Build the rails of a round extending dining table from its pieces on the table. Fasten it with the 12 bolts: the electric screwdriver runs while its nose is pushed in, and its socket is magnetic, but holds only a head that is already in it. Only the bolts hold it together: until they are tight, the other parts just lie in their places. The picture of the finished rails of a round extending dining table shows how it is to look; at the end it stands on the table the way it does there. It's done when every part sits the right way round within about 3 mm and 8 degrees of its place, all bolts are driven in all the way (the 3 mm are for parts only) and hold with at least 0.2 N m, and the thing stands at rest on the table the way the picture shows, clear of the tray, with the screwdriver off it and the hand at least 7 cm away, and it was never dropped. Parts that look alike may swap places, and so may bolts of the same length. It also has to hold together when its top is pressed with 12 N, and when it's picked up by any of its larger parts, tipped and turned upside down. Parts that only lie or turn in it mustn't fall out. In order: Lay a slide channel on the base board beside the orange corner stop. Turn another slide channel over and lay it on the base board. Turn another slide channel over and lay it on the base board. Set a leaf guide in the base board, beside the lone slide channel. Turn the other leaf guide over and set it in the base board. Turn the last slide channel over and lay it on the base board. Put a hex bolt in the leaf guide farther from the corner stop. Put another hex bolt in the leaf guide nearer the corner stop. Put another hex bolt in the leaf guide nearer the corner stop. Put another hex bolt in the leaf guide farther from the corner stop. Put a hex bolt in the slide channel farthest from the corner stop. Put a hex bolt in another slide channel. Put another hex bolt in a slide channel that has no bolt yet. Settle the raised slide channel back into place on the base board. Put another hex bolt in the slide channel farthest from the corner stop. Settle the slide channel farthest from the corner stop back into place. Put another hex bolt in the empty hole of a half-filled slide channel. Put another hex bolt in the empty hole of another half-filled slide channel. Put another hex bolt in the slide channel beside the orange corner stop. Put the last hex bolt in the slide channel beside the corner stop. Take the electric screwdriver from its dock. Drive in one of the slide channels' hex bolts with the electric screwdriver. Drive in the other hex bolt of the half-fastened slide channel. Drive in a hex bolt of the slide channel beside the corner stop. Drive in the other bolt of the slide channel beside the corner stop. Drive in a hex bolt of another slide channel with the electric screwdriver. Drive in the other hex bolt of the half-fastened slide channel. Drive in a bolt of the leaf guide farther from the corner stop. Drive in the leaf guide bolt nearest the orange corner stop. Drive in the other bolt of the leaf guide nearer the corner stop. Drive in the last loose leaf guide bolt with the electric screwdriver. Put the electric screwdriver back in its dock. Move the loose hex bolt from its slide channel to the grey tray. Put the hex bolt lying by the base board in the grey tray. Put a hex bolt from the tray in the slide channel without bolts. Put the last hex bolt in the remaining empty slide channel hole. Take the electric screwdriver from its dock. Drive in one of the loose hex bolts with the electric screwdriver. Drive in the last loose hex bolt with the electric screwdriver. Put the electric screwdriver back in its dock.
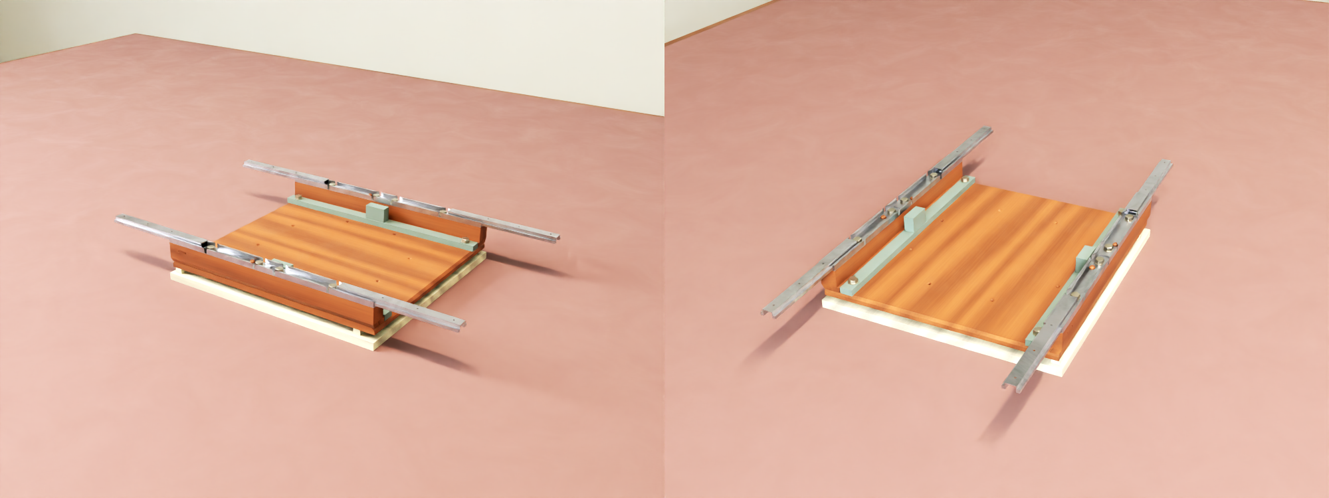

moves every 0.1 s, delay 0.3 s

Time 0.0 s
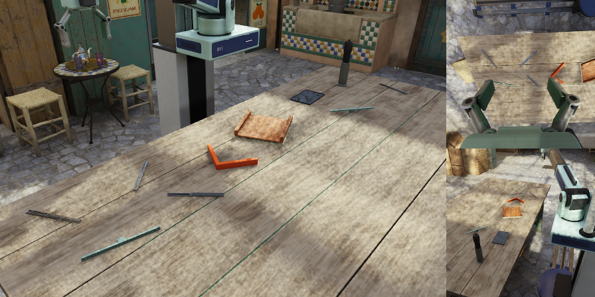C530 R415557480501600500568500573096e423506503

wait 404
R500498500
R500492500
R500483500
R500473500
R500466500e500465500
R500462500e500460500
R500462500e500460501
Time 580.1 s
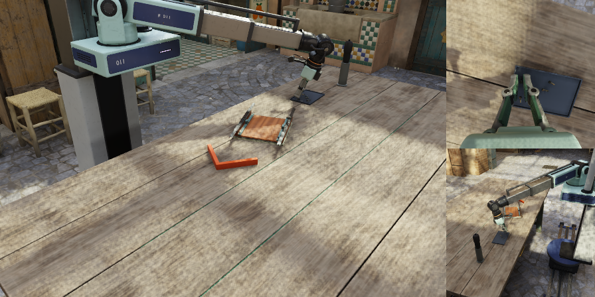C530 R581645621469594514541500591010e575586612

hold
R500502500
hold
hold
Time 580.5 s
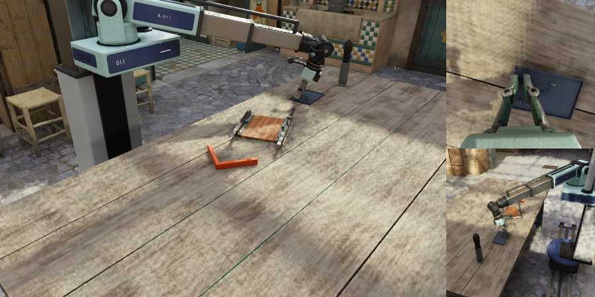C530 R581647621469594514541500591010e575588612

R500500500
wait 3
R500500501
R501500502
R501500504
R502500505
R502500506
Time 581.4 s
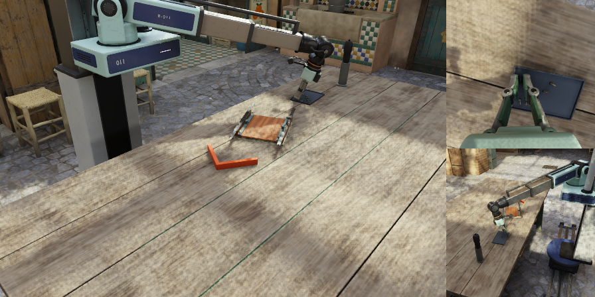C530 R581647621469594514541500591010e575588612

R502500505
R502500504
R501500503
R501500502501499500500
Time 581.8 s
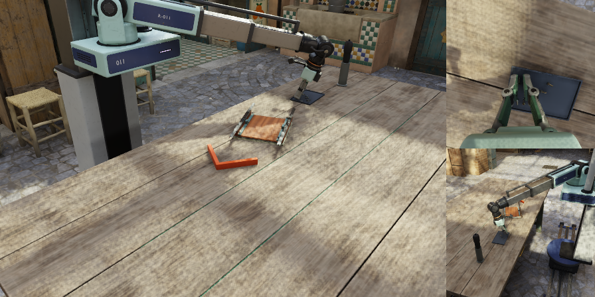C530 R581647623469594514541500591010e575588613

R500500500501498500500
R500500499500496500500
R499500499500496500500
R499500500500496500500
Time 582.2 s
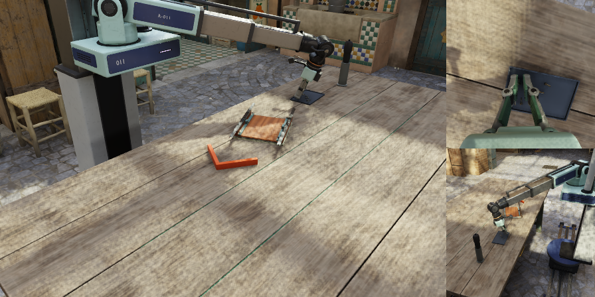C530 R582647624469594514541500591010e576588614

R500500500500496500500
R500500499500496500500
R500500499500496500500
R500500499500496500500
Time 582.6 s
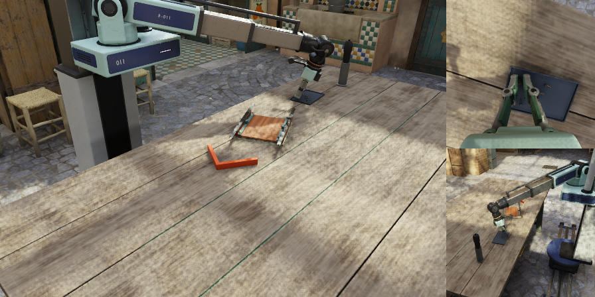C530 R581647624468594513537500593010e576588614

R500499499500496500500
R500499499500496500500
R500499499500496500500
R500500499500496500500
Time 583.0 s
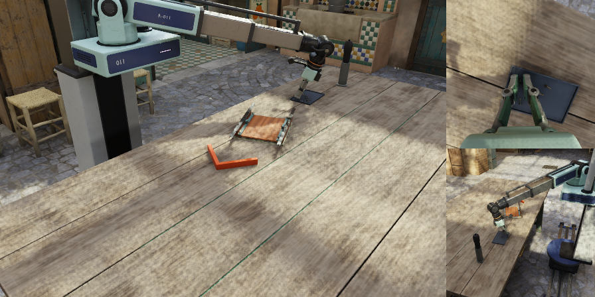C530 R581647623468594511533500595010e576588615

R500500500500496500500
R500500500500496500500
R499500500500496500500
R499500499500497500500
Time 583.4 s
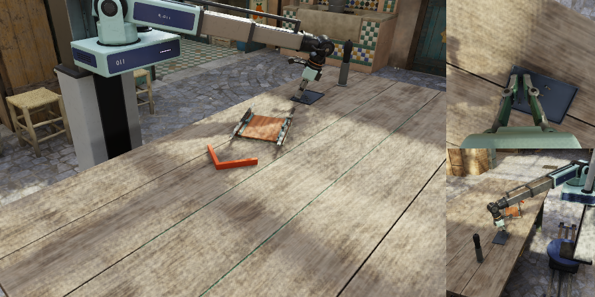C530 R581647623467594510528500596010e576588615

R500500499500496500500
R500500499500496500500
R500499499500496500500
R500499499500496500500
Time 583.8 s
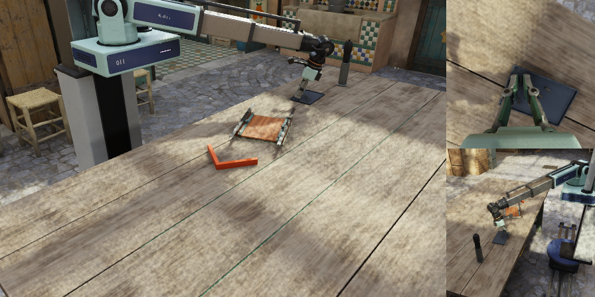C530 R581647623467594509524500597010e576588616

R500499499500497500500
R500500499500497500500
hold
R500500500
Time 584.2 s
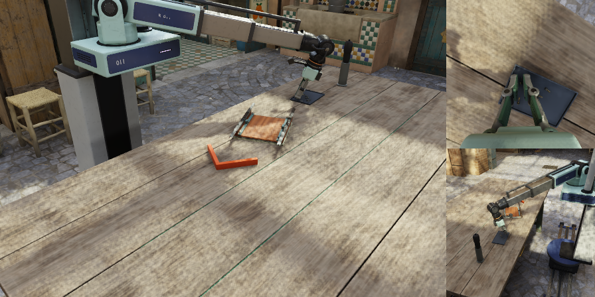C530 R581647623467594507520500598010e577588616

hold
hold
hold
hold
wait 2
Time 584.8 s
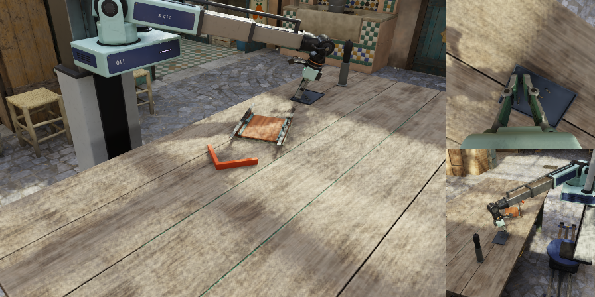C530 R581647623467594506518500598010e577588617

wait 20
R500500500500501500500
R500500500500502500500
R500500500500503500500
R500500501500504500500
R500501501500504500500
R500501501500504500500
R500501500500504500500
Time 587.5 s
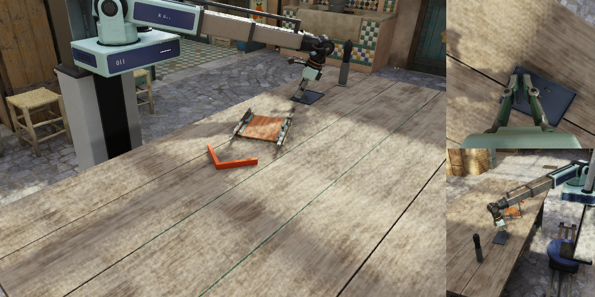C530 R581647623467594507520500598010e577588616

R500500500500504500500
R500500500500504500500
R500500501500504500500
R500500501500504500500
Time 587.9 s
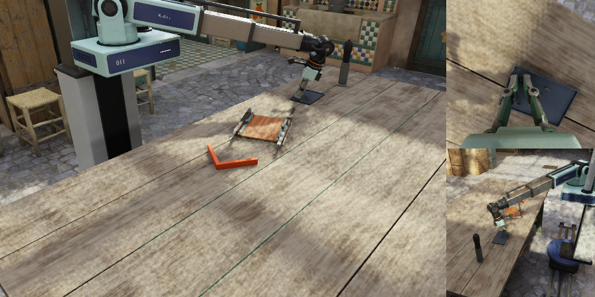C530 R581647623467594509524500597010e576588616

R500501501
R500503501500502500500
R500505500
R500505500500501500500
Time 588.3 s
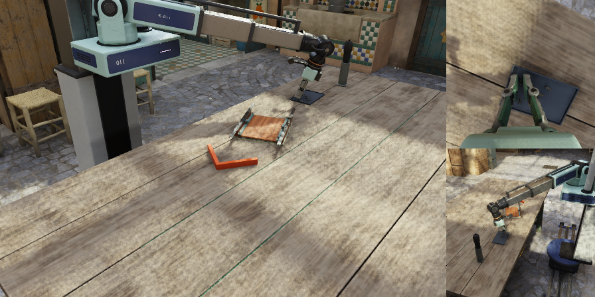C530 R581647623467594510529500596010e576588615

hold
hold
hold
hold
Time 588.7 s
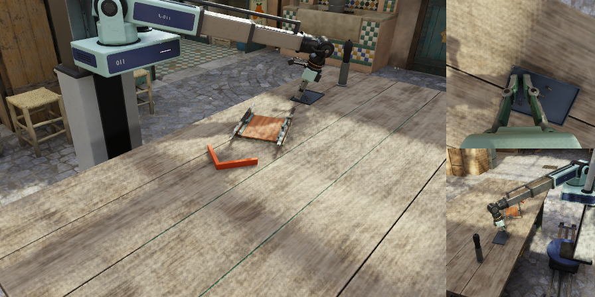C530 R581648623468594511530500595010e576589615

hold
hold
hold
hold
R500500500500500500495
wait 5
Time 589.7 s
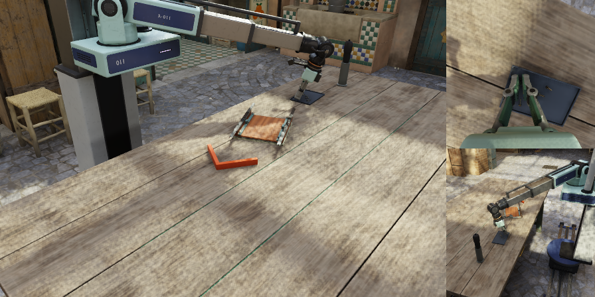C530 R581648623468594511530500595006e576589615

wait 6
R500497500500499500500
R500491500500497500500
R500488500500492500500
R500490500500485500500
R500495500500480500500
R501499500500477500500
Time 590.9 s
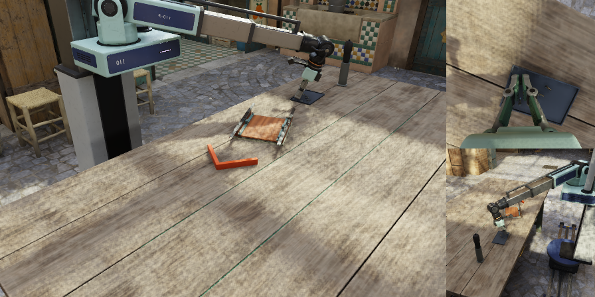C530 R581647623467594510529500596006e576589615

R501500500500476500500
R501500500499475500500
R500499500499475500500
R500499500500475500500
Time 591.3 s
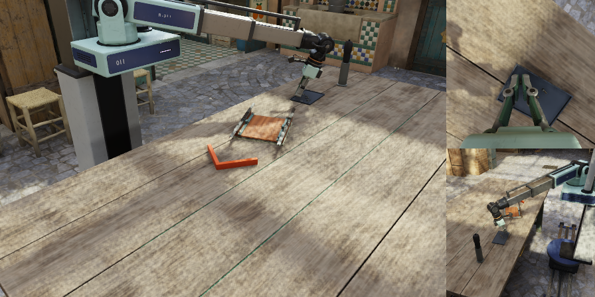C530 R581645623466594502504500600006e577587619

R500500499500476500500
R500500499500476500500
R500500500500476500500
R501500500500475500500
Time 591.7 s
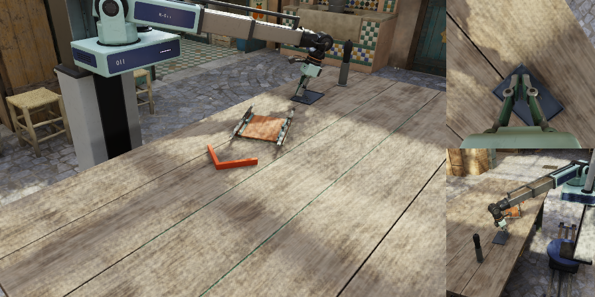C530 R582645623467594493479500598006e577586623

R501500500499475500500
R501500500499475500500
R500500500499476500500
R500500500500476501500
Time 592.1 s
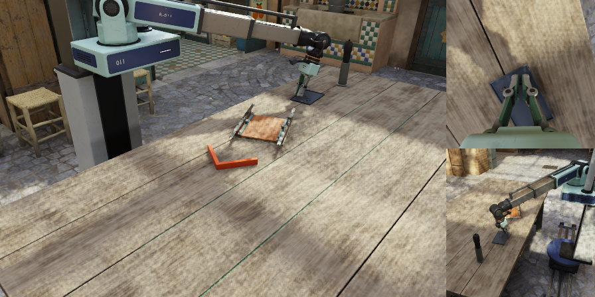C530 R582645623470594484453500588006e575586627

R501500500500476501500
R501500500500475500500
R501500500500475500500
R501500500500475500500
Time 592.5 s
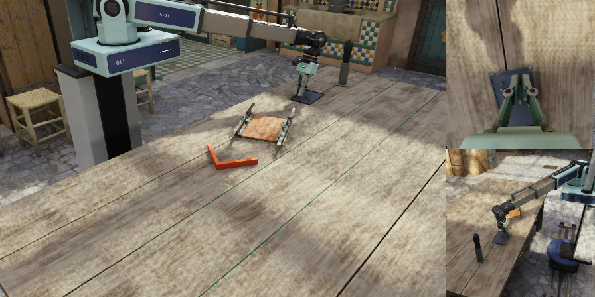C530 R582645623476594476430500572006e573586632

R501500500500475500500
R501500500500476500500
R501500500500476500500
R501500501500476500500
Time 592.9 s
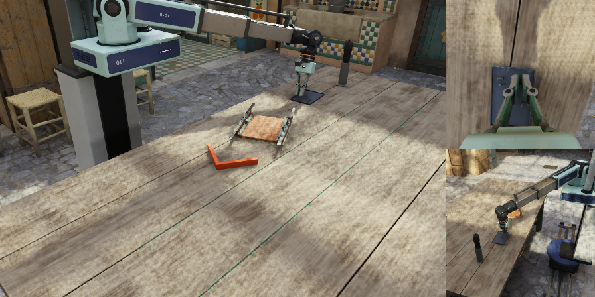C530 R582645623483594470413500549006e569586634

R501500500500476500500
R501500500500476500500
R501500500500477500500
R501500500500480500500
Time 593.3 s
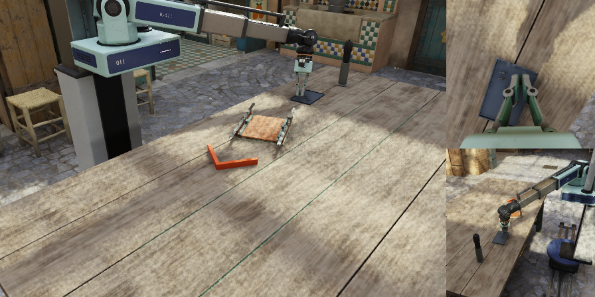C530 R583645623492594467403500523006e565586636

R500501501500484500500
R500504501500488500500
R500507501500492500500
R500509500
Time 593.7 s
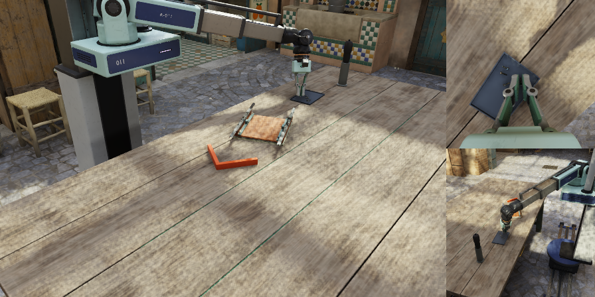C530 R583645623500594466400500498006e560586637

R500509500
hold
R500503500500500500506
hold
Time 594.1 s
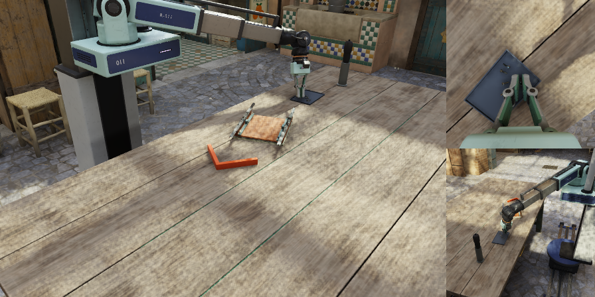C530 R583647623503594466401500489006e558588637

hold
hold
hold
hold
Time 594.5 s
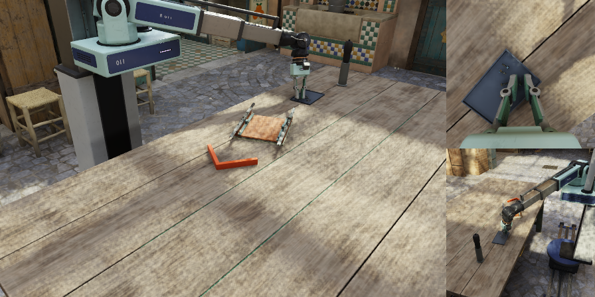C530 R583648623503594466401500489012e558589637

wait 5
R500499500
R500497500497500499500
R500494501494500499500
R500494502488500498500
R500496502484500498500
R500499502480500498500
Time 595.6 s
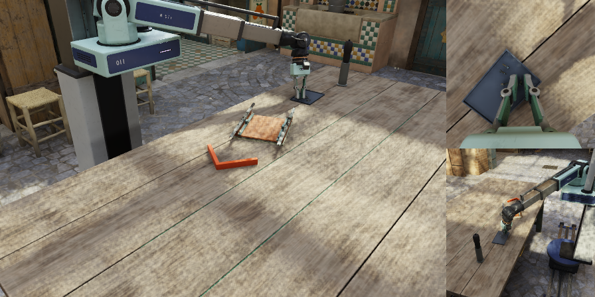C530 R583648623504594465401500489012e558589637

R500499503479500498500
R500499504478500497500
R500499504477500497500
R500499503477500497500
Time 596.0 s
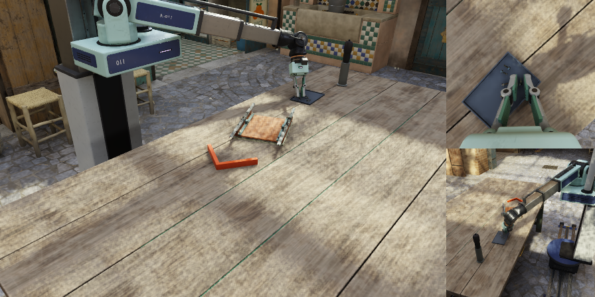C530 R583646623506586449401500489012e557591644

R500498503477500497500
R500498503478500497500
R499499504478500497500
R500499504480500498500
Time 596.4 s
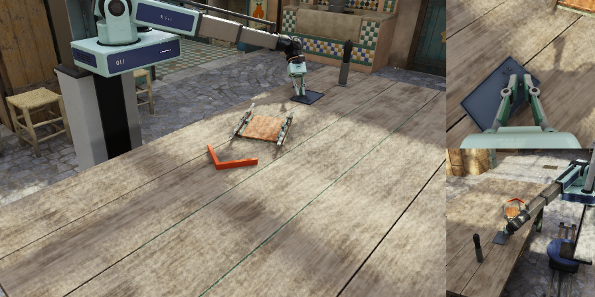C530 R583646624508570429401500489012e556598656

R499499503481500498500
R500499503484500498500
R499499502487500498500
R500500502490500499500
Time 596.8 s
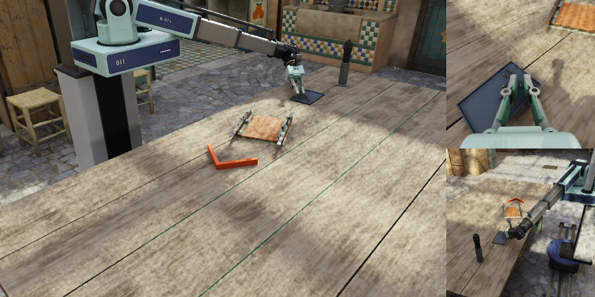C530 R583646625510550414401500489012e556608664

R500500501493500499500
R500499501
R500500500498500500500
hold
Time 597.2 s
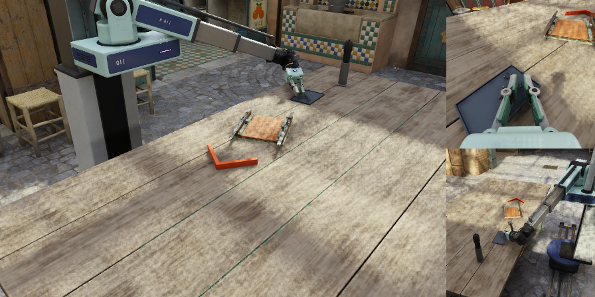C530 R583645626511537408401500488012e556615669

R500500500
hold
hold
hold
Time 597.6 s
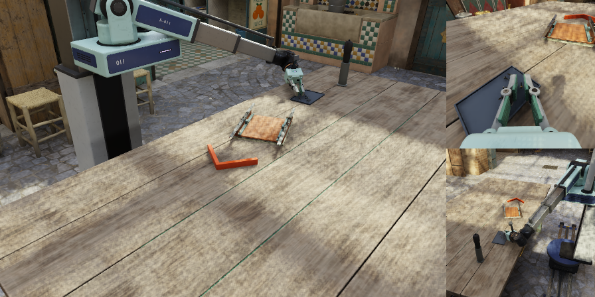C530 R583645626511535407401500488012e556617670

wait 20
R500503500
R500505501
R500507501
R500507501
R500506500
R500506500
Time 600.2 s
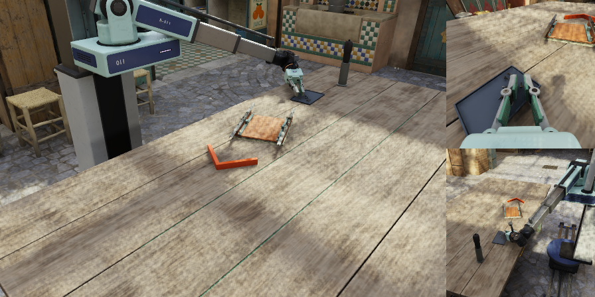C530 R583646626511535407401500488012e556617670

hold
hold
R500501500
hold
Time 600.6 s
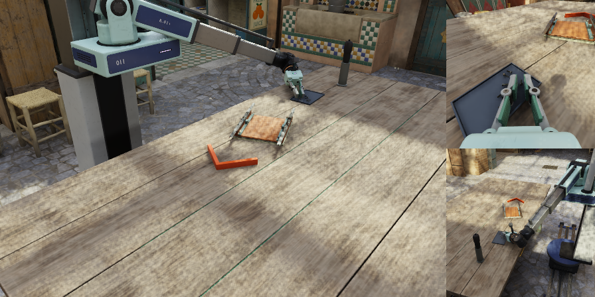C530 R583648626511535407401500488012e556619670

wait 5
R500500500500501500494
hold
hold
R500499501
hold
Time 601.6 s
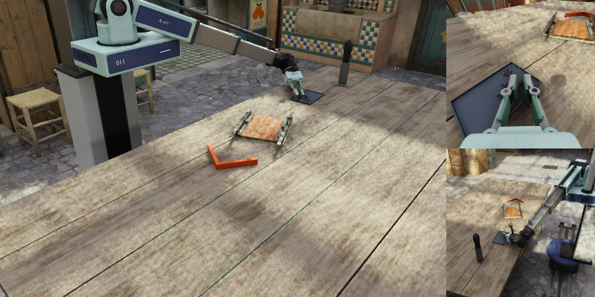C530 R583649626511534407401500488012e556620670

R500500500
R500501499500500500496
R500501499
hold
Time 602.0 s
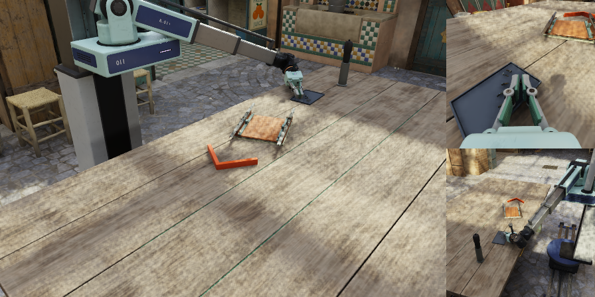C530 R583648627510534407401500489005e556620670

R500500500500500500508
hold
hold
hold
hold
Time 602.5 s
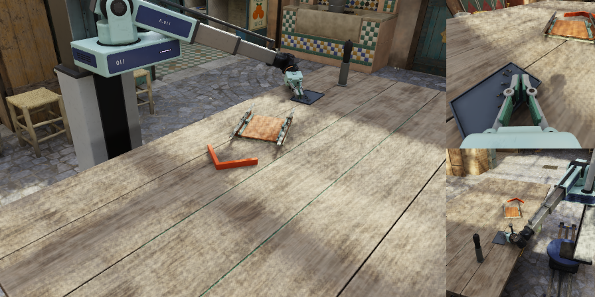C530 R583649626510534407401500489005e556620670

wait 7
R500498500
R500488500
R499476498501500500500
R496462491504501500500
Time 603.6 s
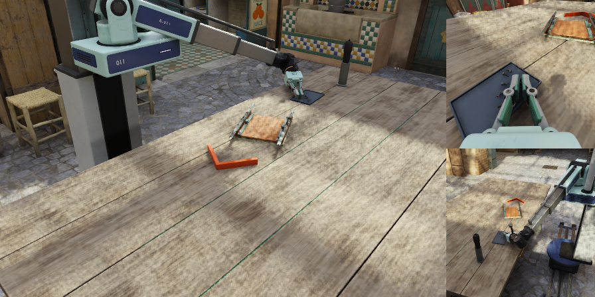C530 R583649626510534407401500489005e556620670

R492455480507502501500
R488460466513504501500
R485472454517506502500
R483486447520508501500
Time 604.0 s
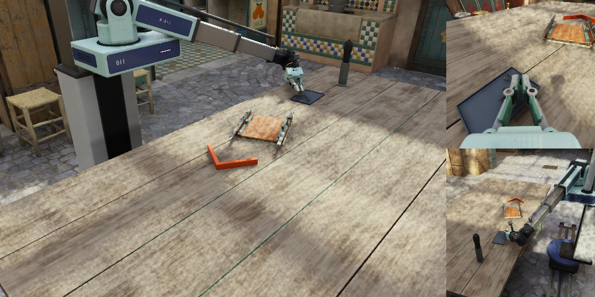C530 R582643626510536407401500489005e556614669

R483495444522508501500
R483500444522508500500
R483501444522508500500
R483501444522508499500
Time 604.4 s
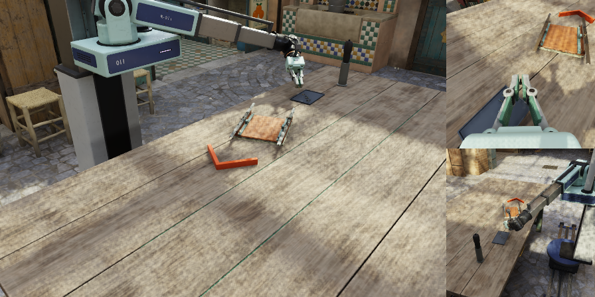C530 R578632613504551414400500495005e554596654

R483501444522508499500
R483501443522508498500
R483501443522508498500
R483500443522508497500
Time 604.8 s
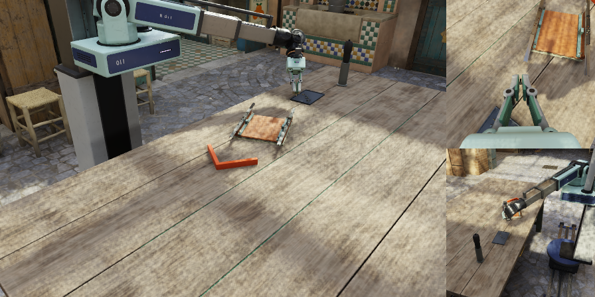C530 R572632595497571430400500505005e551586630

R483500444522508497500
R482500445522508496500
R483500445522508496500
R483500446522508495500
